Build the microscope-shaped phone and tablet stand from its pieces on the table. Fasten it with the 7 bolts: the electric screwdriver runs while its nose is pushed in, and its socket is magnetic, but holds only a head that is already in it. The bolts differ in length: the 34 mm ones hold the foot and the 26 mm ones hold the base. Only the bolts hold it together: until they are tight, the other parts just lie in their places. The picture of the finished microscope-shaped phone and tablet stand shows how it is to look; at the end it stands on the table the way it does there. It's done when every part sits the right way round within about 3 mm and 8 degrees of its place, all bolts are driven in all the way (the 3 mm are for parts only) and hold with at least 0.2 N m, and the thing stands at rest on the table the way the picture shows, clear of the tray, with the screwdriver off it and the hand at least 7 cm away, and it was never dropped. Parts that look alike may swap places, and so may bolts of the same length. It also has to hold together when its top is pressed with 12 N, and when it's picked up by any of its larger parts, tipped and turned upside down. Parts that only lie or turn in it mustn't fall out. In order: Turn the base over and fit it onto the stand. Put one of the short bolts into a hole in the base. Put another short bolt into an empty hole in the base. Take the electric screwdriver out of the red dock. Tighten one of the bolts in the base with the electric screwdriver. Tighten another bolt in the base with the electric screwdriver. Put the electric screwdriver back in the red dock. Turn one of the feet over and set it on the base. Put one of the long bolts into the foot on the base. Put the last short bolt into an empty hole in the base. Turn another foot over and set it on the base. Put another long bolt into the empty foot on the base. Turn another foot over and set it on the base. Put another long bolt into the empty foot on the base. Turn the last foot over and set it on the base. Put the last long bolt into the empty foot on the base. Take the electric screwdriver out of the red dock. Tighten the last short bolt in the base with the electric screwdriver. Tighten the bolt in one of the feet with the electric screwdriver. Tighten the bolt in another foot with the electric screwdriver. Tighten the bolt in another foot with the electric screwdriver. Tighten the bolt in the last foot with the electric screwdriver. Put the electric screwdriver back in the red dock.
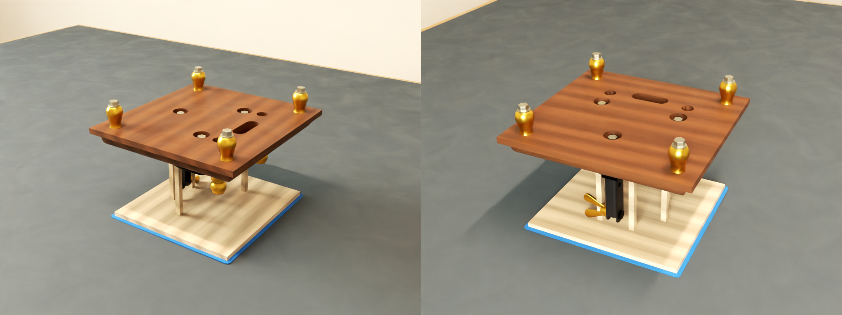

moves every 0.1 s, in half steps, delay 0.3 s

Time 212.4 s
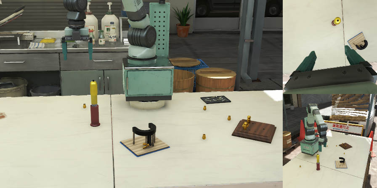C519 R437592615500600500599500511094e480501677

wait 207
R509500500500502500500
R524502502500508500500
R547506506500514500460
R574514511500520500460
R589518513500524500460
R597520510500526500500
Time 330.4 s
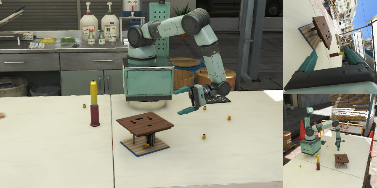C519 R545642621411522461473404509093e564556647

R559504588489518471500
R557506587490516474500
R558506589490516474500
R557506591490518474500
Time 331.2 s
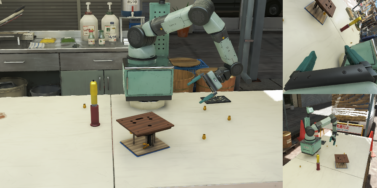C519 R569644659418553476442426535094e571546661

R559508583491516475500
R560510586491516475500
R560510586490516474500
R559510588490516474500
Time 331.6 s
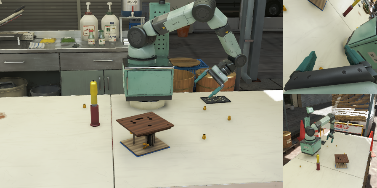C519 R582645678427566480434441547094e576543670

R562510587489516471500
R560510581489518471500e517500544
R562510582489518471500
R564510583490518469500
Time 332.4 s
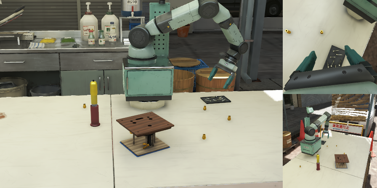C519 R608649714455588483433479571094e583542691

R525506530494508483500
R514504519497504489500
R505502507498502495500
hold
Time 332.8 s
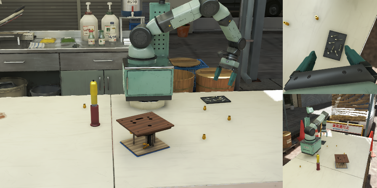C519 R617651726470593480439498580094e585541703

hold
hold
hold
hold
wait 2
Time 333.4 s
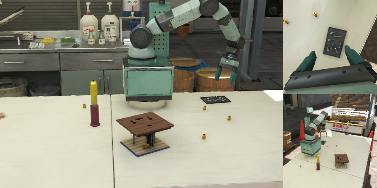C519 R618651728473594479440501580094e585541706

R502500501
hold
R500500500
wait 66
R500500500501504503500
R496500500500510504500
R494502499500520509460
R490504497500532516460
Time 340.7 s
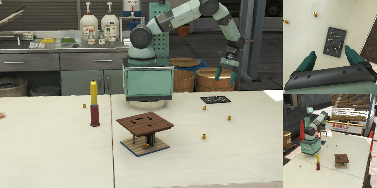C519 R618651728473594479440501580094e585541706

R490508494500542521460
R485512494501548523460
R485516494500550525465
R486520492500552525500
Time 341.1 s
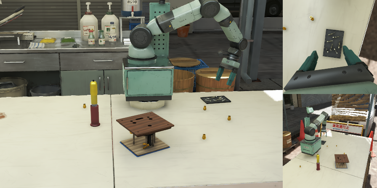C519 R617652728464592484453497588076e586544704

R486524492500554525500
R486524492502552526500
R489526491502550526500
R490526490501550523500
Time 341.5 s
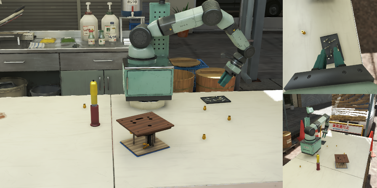C519 R614655726445584501489492599026e590553699

R490524492499548522500
R492524493501550523500
R491526495501550523500
R492524493501550523500
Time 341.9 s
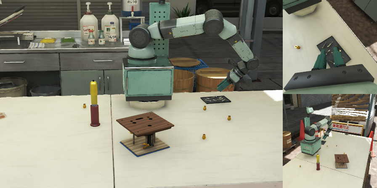C519 R611660724436573524528493596026e591563692

R494522494500552525500
R497516496501548523500
R497512496500542521500
R499508497499530513500
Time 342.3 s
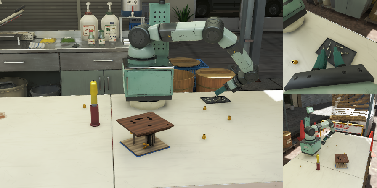C519 R610666723437561548561501579026e590572683

R498506499500520509500
R500502500502512505500
hold
R500500500500502500500
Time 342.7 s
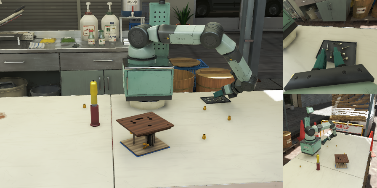C519 R609668722446553566581512557026e588576675

hold
hold
hold
hold
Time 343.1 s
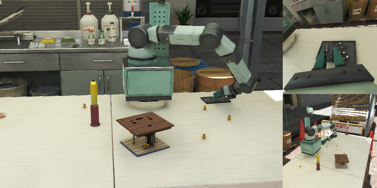C519 R609669722449551569584514553026e587576673

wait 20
R500500500500500500490
R500502500
R498506499500502500500
R496510500
R496512500500502500500
R497512501500502500500
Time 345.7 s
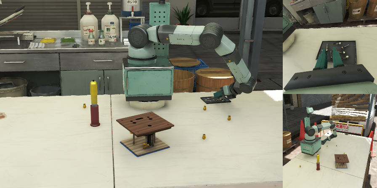C519 R609669722449551569584514552016e587576673

R498510499
R500510500
R500512500
R500510500
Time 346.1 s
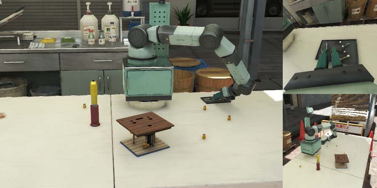C519 R608671722450551570585514551016e587578673

R500508500
R500508500
R500508500
R500506500
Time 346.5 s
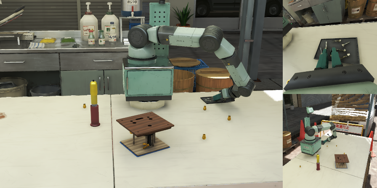C519 R608673722450551570585514551016e587579673

R500500500
hold
hold
hold
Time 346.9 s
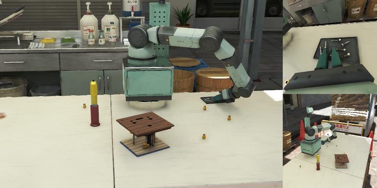C519 R608674722450551570585513551016e587581673

hold
hold
hold
hold
R500500500500500500484
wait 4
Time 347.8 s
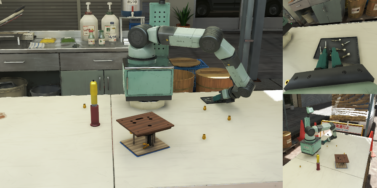C519 R608674722450551570585514551016e587580673

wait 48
R500494500
R501484498
R492470486493506501500
R477462471485512503500
R462462449475518504500
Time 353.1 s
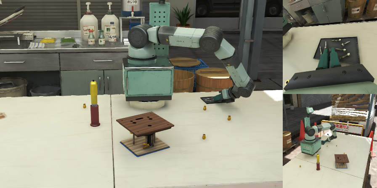C519 R608674722450551570585514551011e587580673

R452468430468522505500
R446470420466524504500
R442472420468522505500
R440474419469520506500
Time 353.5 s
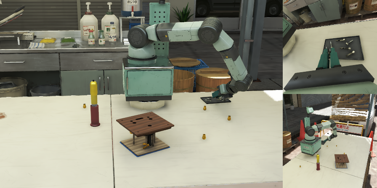C519 R604667716455558568588520543011e584566669

R439476416472520505500
R440476419473518503500
R439474420473518503500
R437474419473518503500
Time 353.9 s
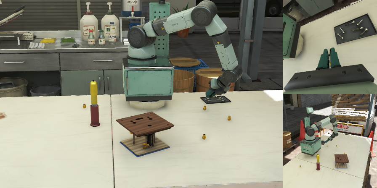C519 R592661699464572559593530521011e574547665

R436476417473518503500
R437478415475518504500
R442480420475518504500
R442482420475518504500
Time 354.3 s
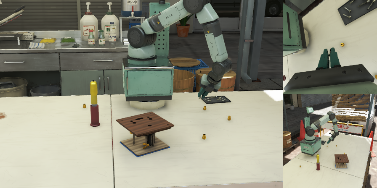C519 R579655682470582549594534501011e565533664

R446482424476516505500
R444480423476516505500
R442480424476516503500
R436482417473518503500
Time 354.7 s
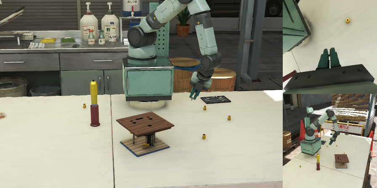C519 R566651664474589537592535482011e556524665

R434482413473518503500
R435484411472518505500
R436484409472520505500
R435486411472520505500
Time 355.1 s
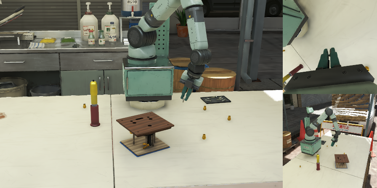C519 R554647648475594523588532464011e550519665

R430486411470522504500
R433490415469520503500
R431494414468522505500
R435500416465524506500
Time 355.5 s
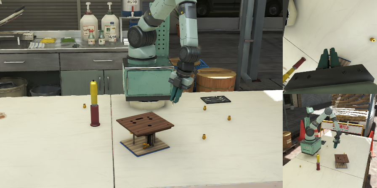C519 R540644628475596508580525446011e546517664

R439504420465524506500
R452506434470520504500
R465506451477514503500
R480506470485510503500
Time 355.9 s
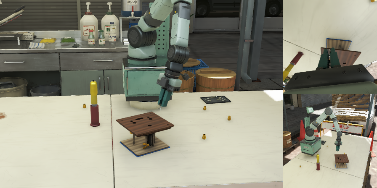C519 R525642610472595490569513429011e545518661

R490504485492506502500
R495502493
R499502497498500499500
hold
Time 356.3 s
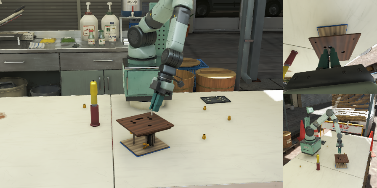C519 R517643599468592477560501420011e549523659

hold
hold
hold
hold
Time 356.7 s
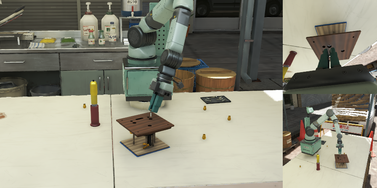C519 R517644598468591476559500419011e549524658

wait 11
R500502500
R497506501
R497510501
R499510502
R499512502
R499512502
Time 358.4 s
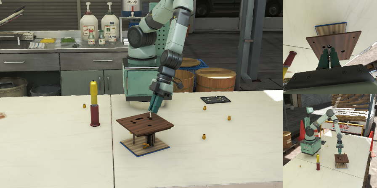C519 R516644599468591476559500419011e549524658

R500512500
R502510501
R500506500
R500504500
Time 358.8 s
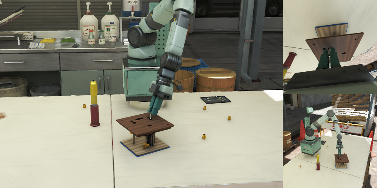C519 R516647599468592476559500419011e550526656

R500504500
R500506500
R500506500
R500506500
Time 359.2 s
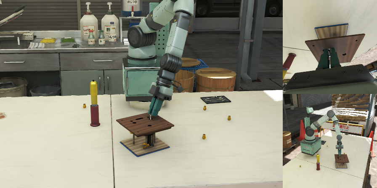C519 R516648599468592476559500419011e550527656

R500506500
R500506500
hold
hold
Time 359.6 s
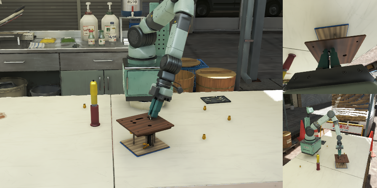C519 R516650599468592476559500419011e551528655

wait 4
R500500500500500500514
R500500500500500500511
hold
hold
hold
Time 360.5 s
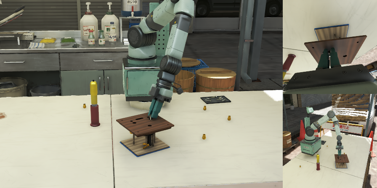C519 R516650599468592476559500419011e551528655

hold
hold
hold
hold
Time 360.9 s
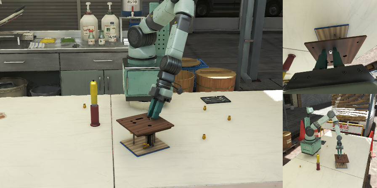C519 R516650599468592476559500419022e551528655

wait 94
R500498500
R502490501
R503482504
R512476516505498496500
R524476534510496490504
R542484556515494481500
R559494574518494476500
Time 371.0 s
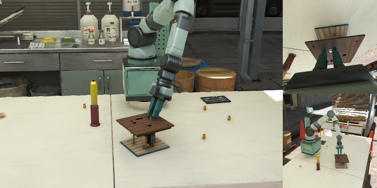C519 R517648599468592476559500420022e551527656

R568502584519494474500
R571508587519494474500
R567510585517494477500
R564512586516494479500
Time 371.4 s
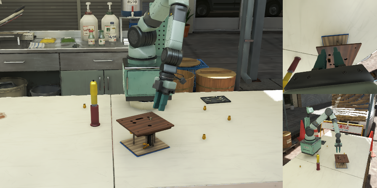C519 R525645610480597484562500422026e542518660

R563516585516494479500
R563518588517494477500
R565518589516494479500
R565518589515496481500
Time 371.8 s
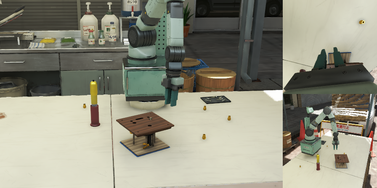C519 R539647628496600495566499425026e535513661

R565518589515496481500
R566518587515496481500
R568520588515494481500
R566520587515494481500
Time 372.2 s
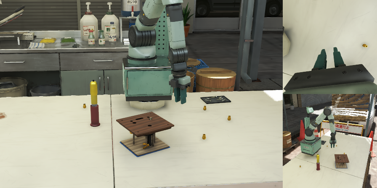C519 R552651647510599507569498427026e530514657

R564518583513496480500
R564518583513496480500
R565520584515496481500
R568520584515496481500
